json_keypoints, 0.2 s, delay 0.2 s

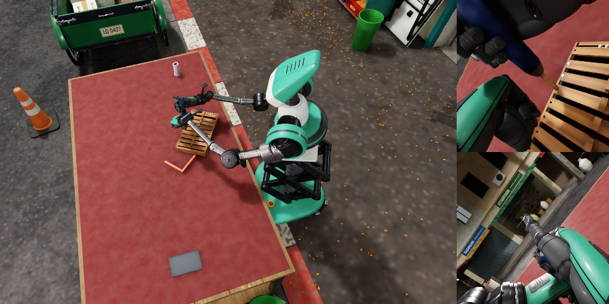R 686 21 217, 13 99 8, 99 -14 7, 0, tips 67 94 80, 22 46 81, 5 39 77, -11 35 68, -29 43 74. L 683 25 64, 0 0 -100, -79 61 0, 0, tips 21 -44 81, 17 -48 125, 7 -43 74, -10 -40 66, -22 -39 59. Base. Camera 129 1146 1579, 13 -55 -83, -98 -21 -2
{"right": {"points": [669.6, -97.7, 207.1, 675.9, 22.2, 216.1, 695.6, 19.4, 217.6], "thumb": [66.9, 94.5, 79.6], "index": [22.1, 45.6, 80.8], "middle": [5.0, 39.2, 76.5], "ring": [-11.5, 34.9, 68.2], "little": [-28.5, 42.7, 73.9]}, "left": {"points": [683.0, 25.5, 183.6, 675.3, 31.1, 63.5, 691.1, 18.8, 63.6], "thumb": [20.5, -44.2, 80.5], "index": [17.2, -47.9, 124.6], "middle": [6.7, -43.2, 74.2], "ring": [-10.0, -40.0, 66.0], "little": [-22.1, -39.1, 59.3]}, "base": [0.0, 0.0, 0.000]}

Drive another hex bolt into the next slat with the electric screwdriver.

{"right": {"points": [670.0, -97.6, 200.6, 676.2, 22.2, 210.8, 695.9, 19.4, 212.2], "thumb": [64.6, 96.0, 80.0], "index": [21.5, 45.8, 77.7], "middle": [5.0, 40.4, 70.8], "ring": [-11.5, 36.6, 65.4], "little": [-28.6, 42.7, 72.9]}, "left": {"points": [683.8, 25.4, 183.0, 675.9, 31.1, 62.9, 691.9, 18.7, 63.0], "thumb": [20.5, -44.3, 80.3], "index": [17.0, -48.6, 124.7], "middle": [6.7, -43.2, 74.3], "ring": [-10.0, -40.0, 66.1], "little": [-21.6, -39.1, 59.6]}, "base": [0.0, 0.1, 0.000]}
